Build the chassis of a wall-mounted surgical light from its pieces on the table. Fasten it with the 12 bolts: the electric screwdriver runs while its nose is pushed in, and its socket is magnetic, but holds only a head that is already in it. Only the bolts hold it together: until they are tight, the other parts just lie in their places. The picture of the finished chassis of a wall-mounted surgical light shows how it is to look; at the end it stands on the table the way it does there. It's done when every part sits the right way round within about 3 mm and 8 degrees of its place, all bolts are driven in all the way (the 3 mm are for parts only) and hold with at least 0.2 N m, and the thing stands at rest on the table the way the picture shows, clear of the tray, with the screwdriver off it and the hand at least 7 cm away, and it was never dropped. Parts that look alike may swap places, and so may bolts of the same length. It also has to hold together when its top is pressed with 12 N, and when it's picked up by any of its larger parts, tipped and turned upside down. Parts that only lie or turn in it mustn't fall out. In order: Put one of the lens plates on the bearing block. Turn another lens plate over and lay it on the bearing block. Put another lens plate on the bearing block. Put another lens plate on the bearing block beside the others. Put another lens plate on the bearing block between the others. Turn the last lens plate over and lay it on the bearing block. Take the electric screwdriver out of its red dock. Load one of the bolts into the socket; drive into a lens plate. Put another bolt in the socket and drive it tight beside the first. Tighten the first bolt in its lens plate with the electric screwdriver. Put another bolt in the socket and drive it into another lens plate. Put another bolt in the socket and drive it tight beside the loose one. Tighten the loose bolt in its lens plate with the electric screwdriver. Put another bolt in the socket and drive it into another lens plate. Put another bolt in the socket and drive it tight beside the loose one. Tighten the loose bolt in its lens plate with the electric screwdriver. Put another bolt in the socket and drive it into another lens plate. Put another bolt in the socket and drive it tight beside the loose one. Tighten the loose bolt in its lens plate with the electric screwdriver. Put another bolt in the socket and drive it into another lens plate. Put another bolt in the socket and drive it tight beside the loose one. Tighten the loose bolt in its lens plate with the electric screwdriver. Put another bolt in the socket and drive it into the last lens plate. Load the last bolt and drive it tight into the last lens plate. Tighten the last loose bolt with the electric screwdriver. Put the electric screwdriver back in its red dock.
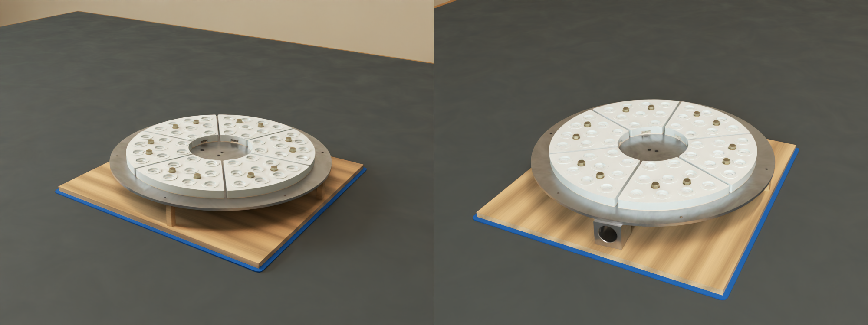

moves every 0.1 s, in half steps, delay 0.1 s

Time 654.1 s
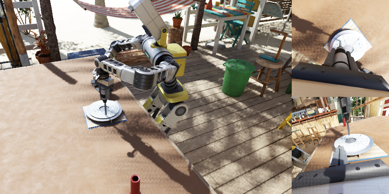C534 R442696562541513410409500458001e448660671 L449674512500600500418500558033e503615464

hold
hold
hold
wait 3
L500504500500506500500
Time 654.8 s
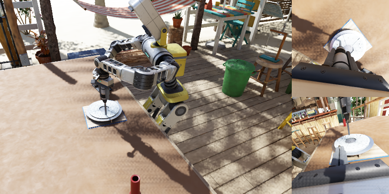C534 R442696562541513410409500458001e448660671 L449674512500600500418500558033e503615464

L500504500500516500500
L500504500500526500500e502498501
L500504500500536500500
L500504500500542500500
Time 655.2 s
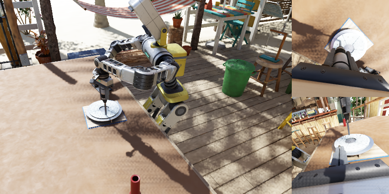C534 R442696562541513410409500458001e447660672 L449674512500600500428500569033e503615464

L501504498502542501500
L501504498502542501500
L500504500500542500500
L500506500500542500500
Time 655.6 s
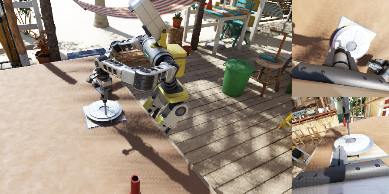C534 R442696562541513410409500458001e447660672 L449674512500600500453500588033e503617464

L500506500500544500500
L500504500500538500500e500498500
L500504500500528500500
L500504500500516500500
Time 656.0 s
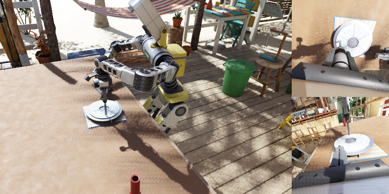C534 R442696562541513410409500458001e447660671 L449674512500600500480500598033e503617464

hold
hold
hold
hold
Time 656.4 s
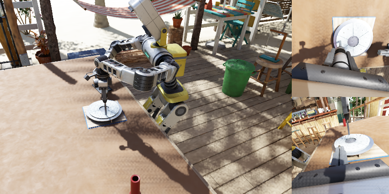C534 R442696562541513410409500458001e447660671 L449674512500600500484500599033e503617464

hold
hold
hold
hold
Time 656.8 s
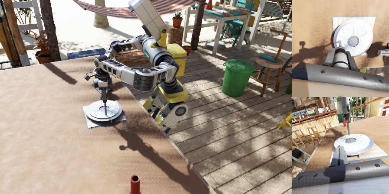C534 R442696562541513410409500458001e447660671 L449674512500600500484500599033e503617464

hold
hold
hold
hold
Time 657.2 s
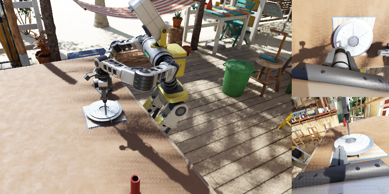C534 R442696562541513410409500458001e447660671 L449674512500600500484500599033e503617464

L500504500500494500500
L500504500500484500500
L500504500500472500500
L500504500500462500500
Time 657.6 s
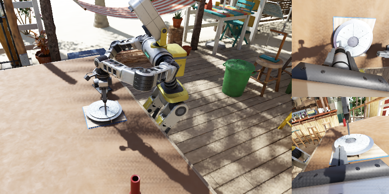C534 R442696562541513410409500458001e447660671 L449674512500600500476500597033e503617464

L500504500500458500500
L500504500500456500500
L500504500500454500500
L500504500500454500500
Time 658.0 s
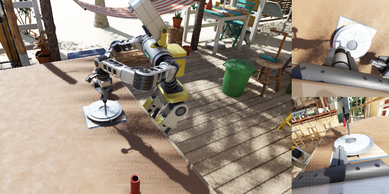C534 R442696562541513410409500458001e447660671 L449674512500600500447500585033e502616464

L500504500502456501500e502492501
L500502500502456501500
L500500500500456500500
L500500500500456500500
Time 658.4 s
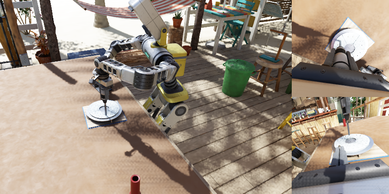C534 R442696562541513410409500458001e448660671 L449674512500600500422500562033e503615464

L500500500500462500500
L500500500500472500500
L500500500500484500500
hold
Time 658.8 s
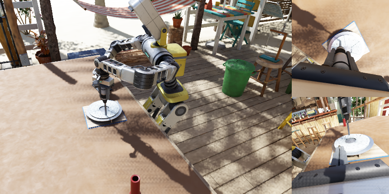C534 R442696562541513410409500458001e447660671 L449674512500600500409500540033e503615464

hold
hold
hold
hold
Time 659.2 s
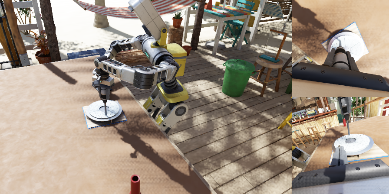C534 R442696562541513410409500458001e447660671 L449674512500600500408500539033e503615464

hold
hold
hold
hold
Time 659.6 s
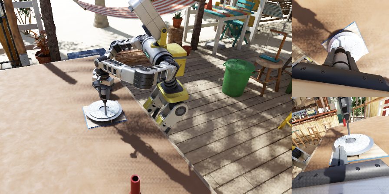C534 R442696562541513410409500458001e447660671 L449674512500600500408500540033e503615464

hold
hold
hold
hold
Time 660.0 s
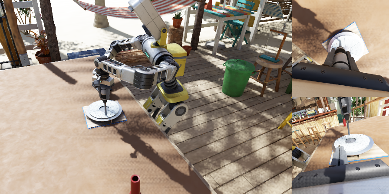C534 R442696562541513410409500458001e447660671 L449674512500600500408500540033e503615464

hold
hold
hold
hold
